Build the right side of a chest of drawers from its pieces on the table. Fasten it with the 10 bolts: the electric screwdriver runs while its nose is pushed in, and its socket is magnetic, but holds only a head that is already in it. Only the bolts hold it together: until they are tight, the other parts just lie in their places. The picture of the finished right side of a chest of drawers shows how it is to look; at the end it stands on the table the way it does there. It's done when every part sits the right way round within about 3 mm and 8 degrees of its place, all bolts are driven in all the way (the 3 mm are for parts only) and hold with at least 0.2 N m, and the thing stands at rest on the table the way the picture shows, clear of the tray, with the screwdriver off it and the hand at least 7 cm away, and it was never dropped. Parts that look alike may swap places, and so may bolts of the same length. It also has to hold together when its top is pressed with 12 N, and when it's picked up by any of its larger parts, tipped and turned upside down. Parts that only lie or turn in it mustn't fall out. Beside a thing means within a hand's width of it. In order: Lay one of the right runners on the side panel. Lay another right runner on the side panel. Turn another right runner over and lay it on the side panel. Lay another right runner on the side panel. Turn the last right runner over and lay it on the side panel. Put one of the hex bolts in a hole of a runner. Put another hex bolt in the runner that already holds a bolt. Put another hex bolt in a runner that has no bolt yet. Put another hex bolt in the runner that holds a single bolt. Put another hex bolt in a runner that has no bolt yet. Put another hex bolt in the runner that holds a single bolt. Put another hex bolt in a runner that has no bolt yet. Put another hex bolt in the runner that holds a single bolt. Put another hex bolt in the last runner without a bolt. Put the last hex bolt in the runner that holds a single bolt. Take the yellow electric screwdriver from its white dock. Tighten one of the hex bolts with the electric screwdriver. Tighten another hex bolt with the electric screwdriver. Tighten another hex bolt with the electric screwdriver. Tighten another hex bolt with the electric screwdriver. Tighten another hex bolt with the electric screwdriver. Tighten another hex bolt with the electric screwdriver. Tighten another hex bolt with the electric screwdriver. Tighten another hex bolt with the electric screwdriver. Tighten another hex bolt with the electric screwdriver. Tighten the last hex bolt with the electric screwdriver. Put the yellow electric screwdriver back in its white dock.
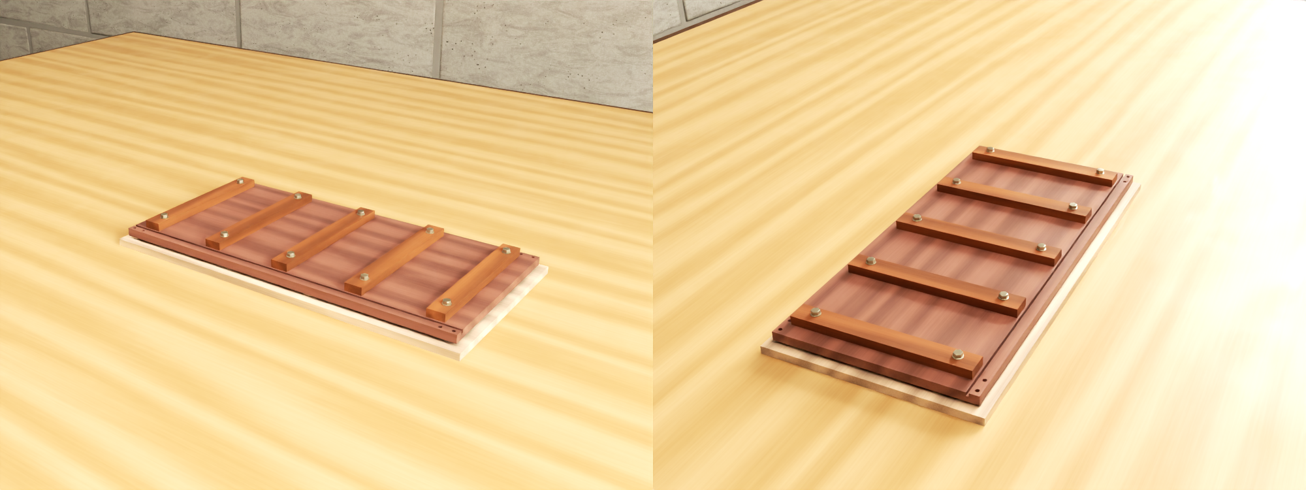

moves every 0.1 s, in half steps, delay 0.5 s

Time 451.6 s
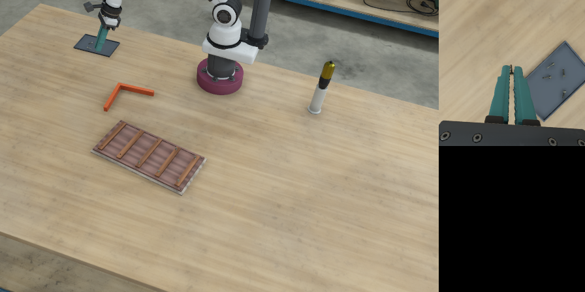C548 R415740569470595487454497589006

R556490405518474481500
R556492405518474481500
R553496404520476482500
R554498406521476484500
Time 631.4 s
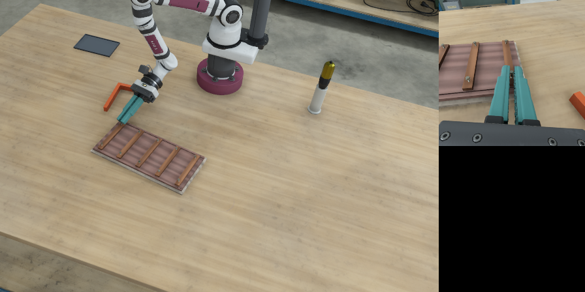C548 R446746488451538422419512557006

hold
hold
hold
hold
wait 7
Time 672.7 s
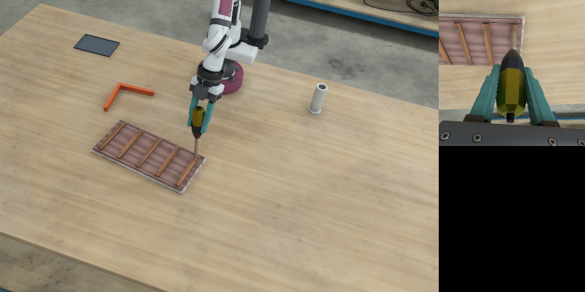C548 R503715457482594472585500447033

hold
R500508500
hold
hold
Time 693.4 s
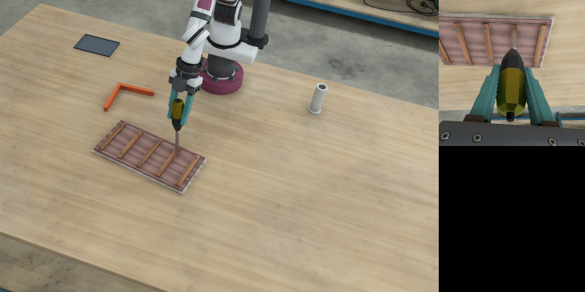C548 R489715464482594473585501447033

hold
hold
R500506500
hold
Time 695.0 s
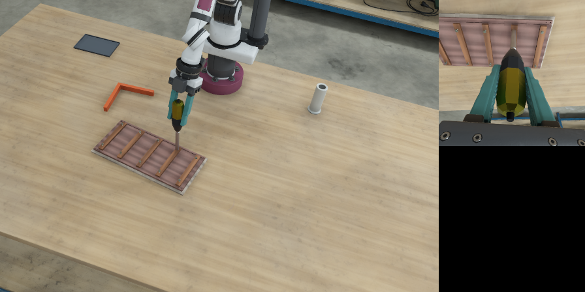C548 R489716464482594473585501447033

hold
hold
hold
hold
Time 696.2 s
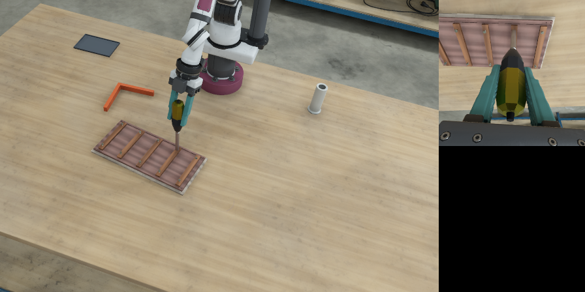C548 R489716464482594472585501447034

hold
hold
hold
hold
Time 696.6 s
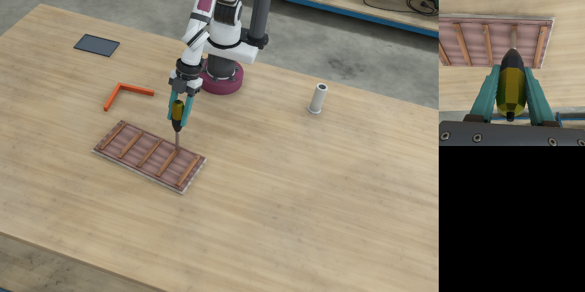C548 R489716464482594472585501447034

hold
hold
hold
hold
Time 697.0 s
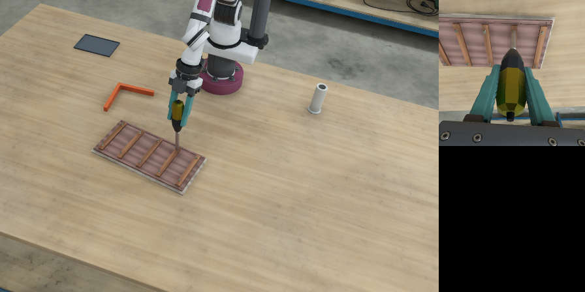C548 R489716464482594472585501447034

hold
hold
hold
hold
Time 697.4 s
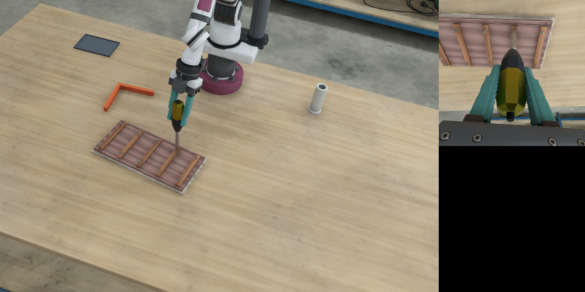C548 R489716464482594472585501447034

hold
hold
hold
hold
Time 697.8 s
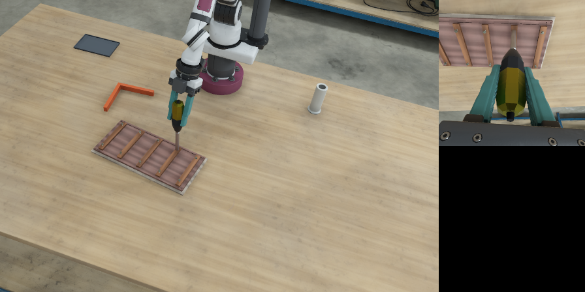C548 R489716464482594472585501447034

hold
hold
hold
hold
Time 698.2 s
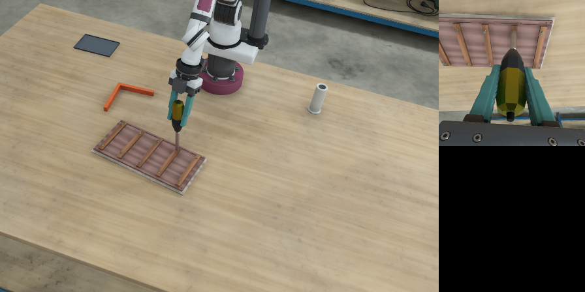C548 R489716464482594472585501447034

hold
hold
hold
hold
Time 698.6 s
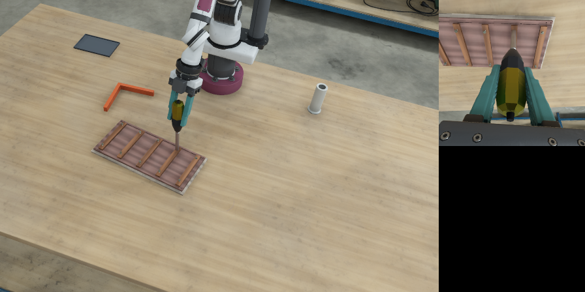C548 R489716464482594472585501447034

hold
hold
hold
hold
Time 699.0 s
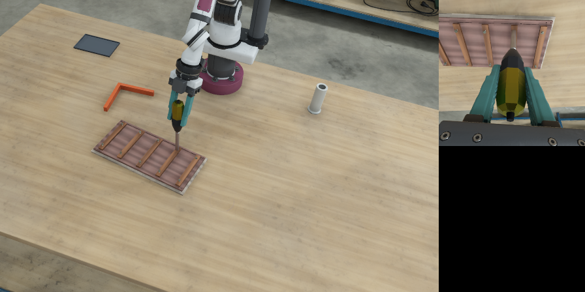C548 R489716464482594472585501447034

hold
hold
hold
hold
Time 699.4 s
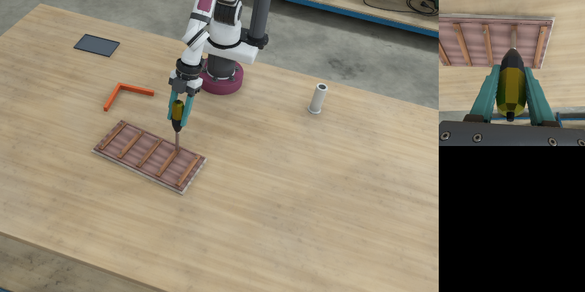C548 R489716464482594472585501447034

hold
hold
hold
hold
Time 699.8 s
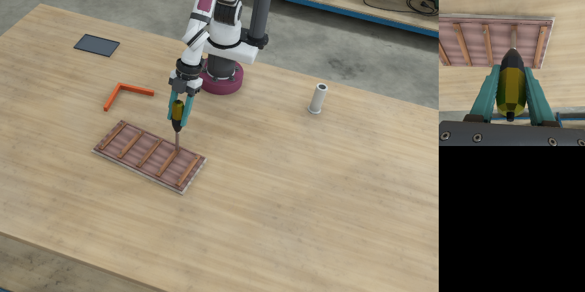C548 R489716464482594472585501447034

hold
hold
hold
hold
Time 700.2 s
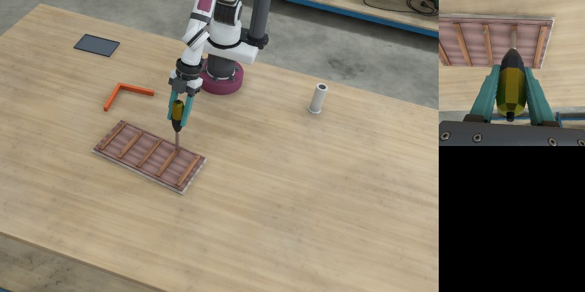C548 R489716464482594472585501447034

hold
hold
hold
hold
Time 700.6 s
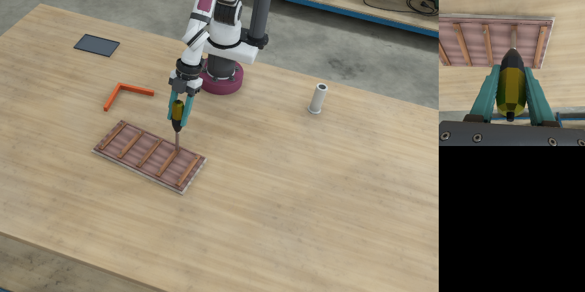C548 R489716464482594472585501447034

hold
hold
hold
hold
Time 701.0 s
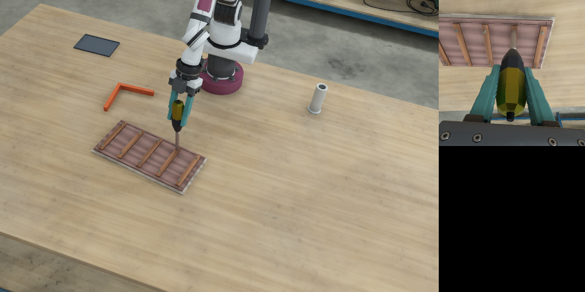C548 R489716464482594472585501447034

hold
hold
hold
hold
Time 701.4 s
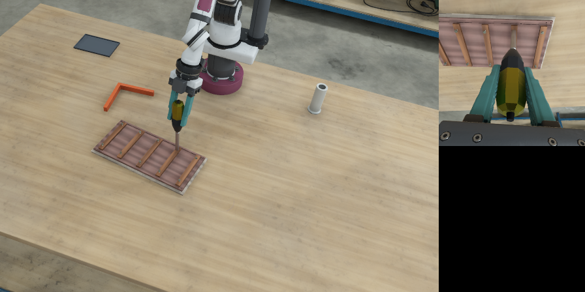C548 R489716464482594472585501447034

hold
hold
hold
hold
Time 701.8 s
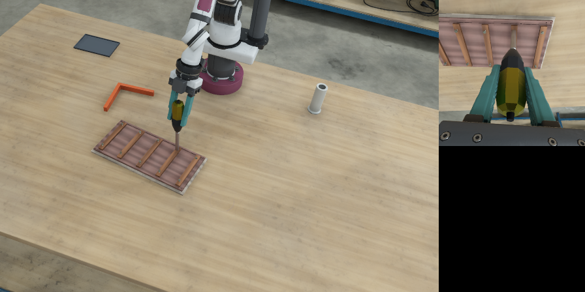C548 R489716464482594472585501447034

R501506502
R501502502
R499496503
R498496501
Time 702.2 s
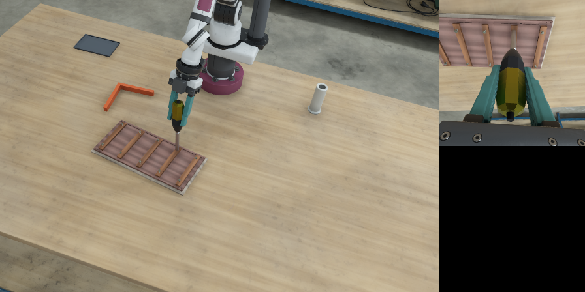C548 R489716464482594472585501447034

R498498501
R495498504499500498500
R490498507498500495500
R483498510495500489500
R478500514493500485500
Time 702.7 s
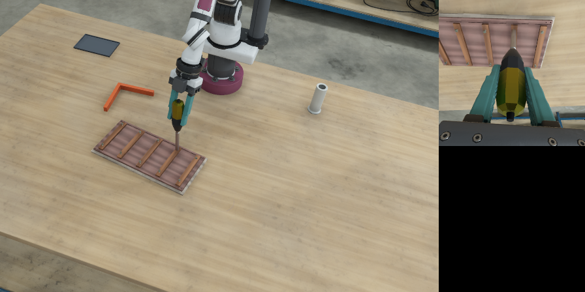C548 R489715464482594472585500447034

R474502516492500482500
R472502517491500480500
R473504519489502481500
R473506519488502479500
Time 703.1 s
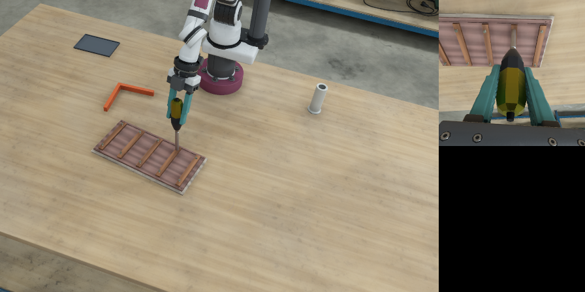C548 R488715465486594470585496447034

R476506515490500483500
R481508511491500484500
R488506508493500490500
R494502505495500494500
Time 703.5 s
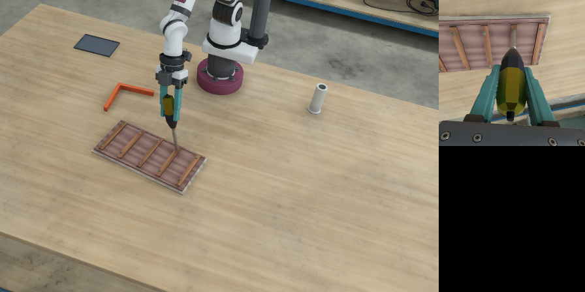C548 R482716468502592461582476448033

R496496502
R498492501
R496488502
R495486504
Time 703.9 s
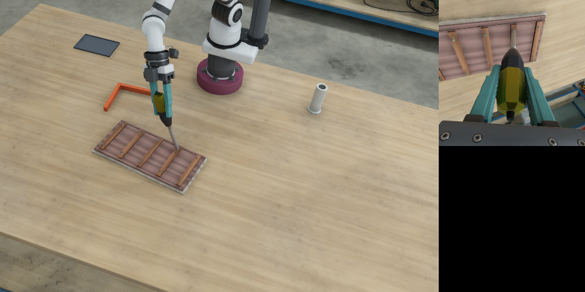C548 R478718471514588454578462451033

R493480503502500504500
R490476502506500508500
R487476499513500518500
R486478498519500529500
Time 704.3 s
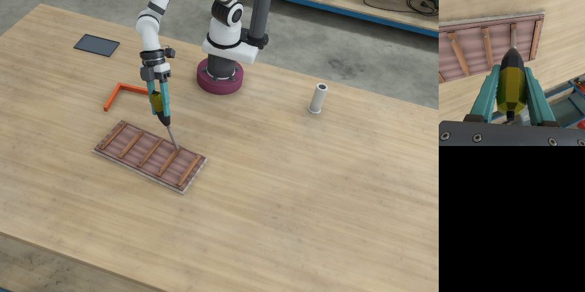C548 R478717471515587453578461451033

R484482494520500535500
R487486495518500536500
R491492495515500528500
R494498496509500520500
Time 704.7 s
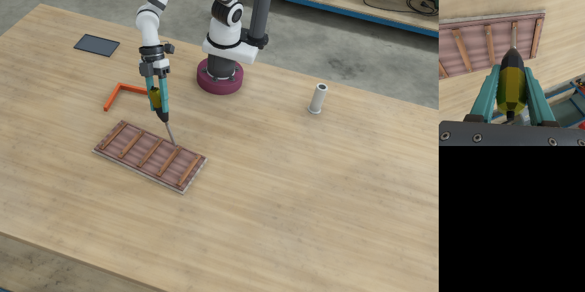C548 R476713472511589456580466450033

R497504499504500509500
R500500500
hold
hold
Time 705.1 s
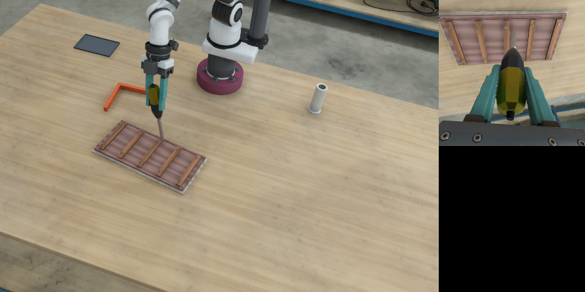C548 R473710471488594469585493447033

hold
hold
hold
hold
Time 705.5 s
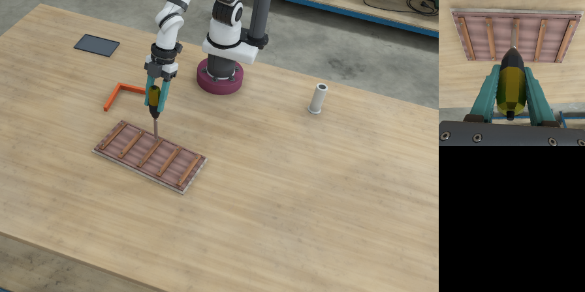C548 R472710471482595472585500447033

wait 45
R501500502
R507504506
R510506509
R509508505
R503508503
R500508500
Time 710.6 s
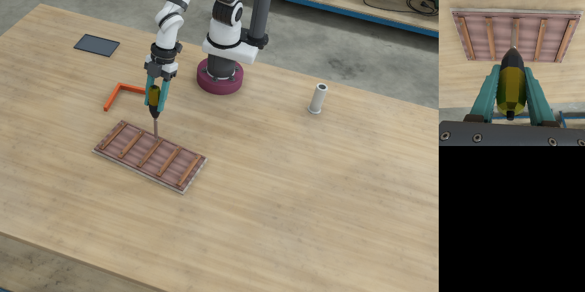C548 R472710471483595472585500447033

R500508500
R500506500
R500506500
R501506502
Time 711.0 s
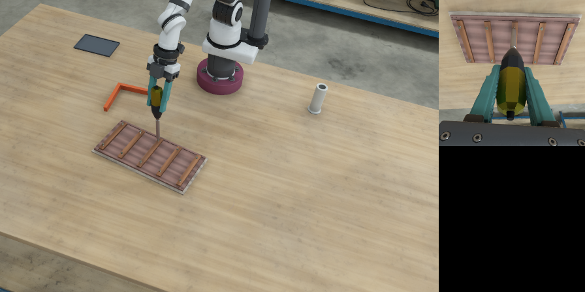C548 R474712472482594472585500447033

R501506502
R500506500
R500506500
hold
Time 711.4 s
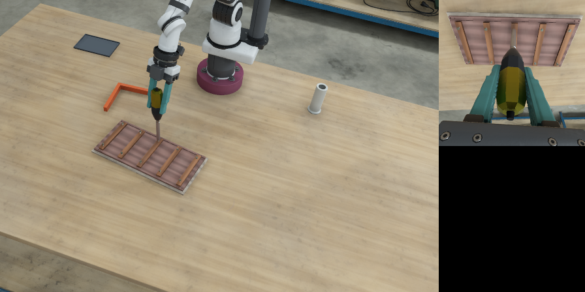C548 R474713472483594472585500447033

R501506502
R500506500
R500506500
R500506500
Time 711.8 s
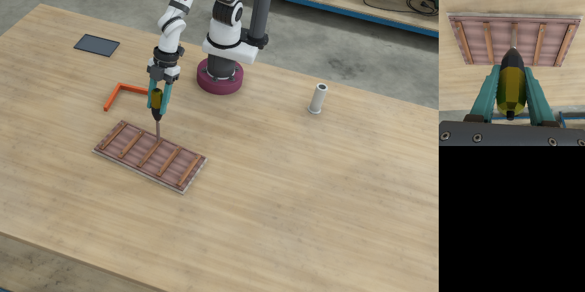C548 R474714472483594472585500447033

R501508502
hold
hold
hold
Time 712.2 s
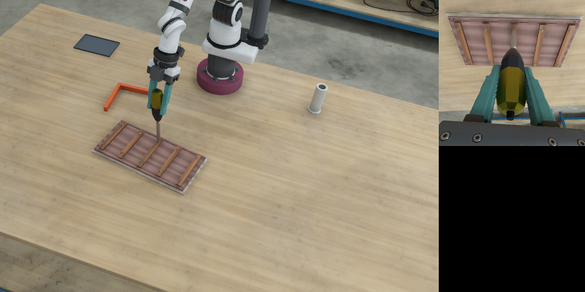C548 R474714472483595472585500447033

R500506500
hold
R500508500
hold
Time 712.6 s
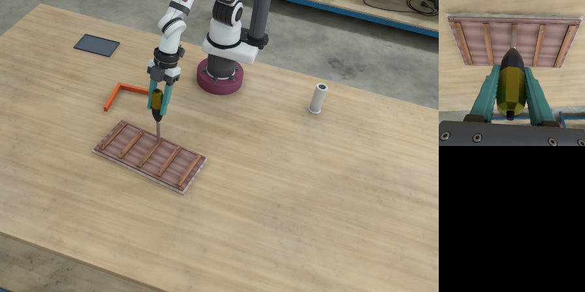C548 R474714472483594472585500447033

hold
hold
hold
hold
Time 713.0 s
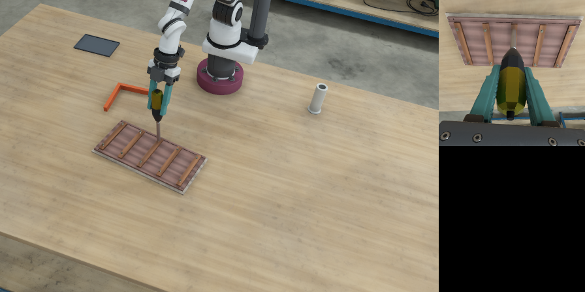C548 R474715472483594472585500447033

hold
R500508500
hold
hold
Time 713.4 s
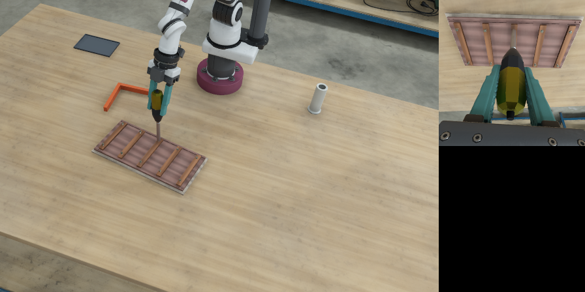C548 R474715472483594472585500447033

hold
hold
hold
hold
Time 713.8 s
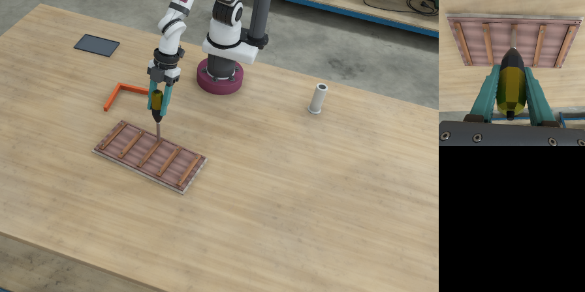C548 R474715472483595472585500447033

hold
R500508500
hold
hold
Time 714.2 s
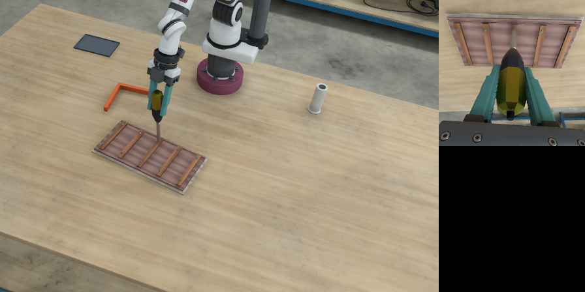C548 R474715472483595472585500447033

hold
hold
hold
hold
